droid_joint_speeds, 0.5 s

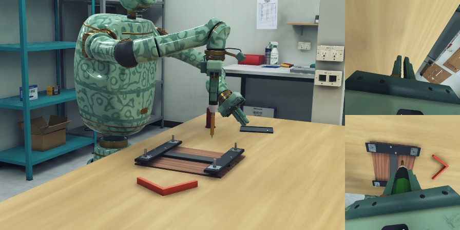R joints 97 41 -71 74 133 -134 61, 589 -304 248, -1 0 -100, 34 -94 -1, 30. L joints 68 45 -86 115 35 -69 10, 557 141 75, 72 -21 -66, 68 0 73, 8. Torso joints 273. Base. Camera 1163 -1779 502, -43 88 -20, 90 44 2

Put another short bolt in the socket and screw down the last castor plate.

[-0.12, 0.02, 0.16, -0.41, -0.28, 0.08, -0.53, 1.00, 0.03, 0.08, 0.33, -0.37, 0.92, -0.22, 0.92, 0.92, 0.001, 0.000, 0.000, 0.000]
